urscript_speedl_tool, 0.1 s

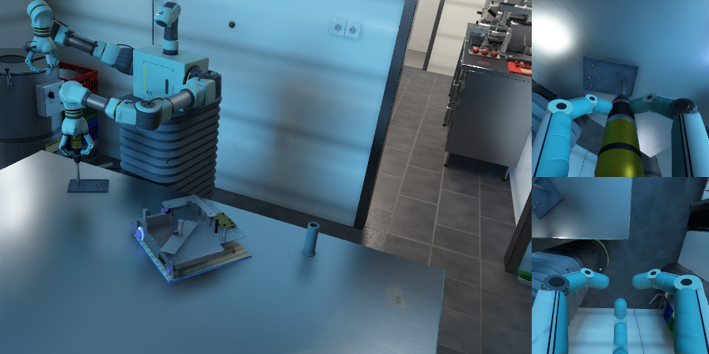R -820 677 2048, 1 100 0, -65 0 76, 36, tips 0 -26 133, 23 13 133, -22 13 133. L -611 883 1757, 3 100 0, -62 2 -78, 28, tips 0 22 132, 17 -11 132, -22 -10 132. Base. Camera 1025, 5 46 89, 99 -11 0

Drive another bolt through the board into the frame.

speedl(in_tool([0.000, 0.000, 0.000, 0.00, 0.00, 0.00]), a=5) # right
rq_move(190) # right
set_thumb([0.000, 0.000, 0.000]) # right
set_index([0.000, 0.000, 0.000]) # right
set_middle([0.000, 0.000, 0.000]) # right
speedl(in_tool([0.013, 0.007, 0.001, -0.03, 0.02, 1.28]), a=5) # left
rq_move(231) # left
set_thumb([0.000, 0.000, 0.000]) # left
set_index([0.000, 0.000, 0.000]) # left
set_middle([0.000, 0.000, 0.000]) # left
set_base([0.000, 0.000, 0.00])
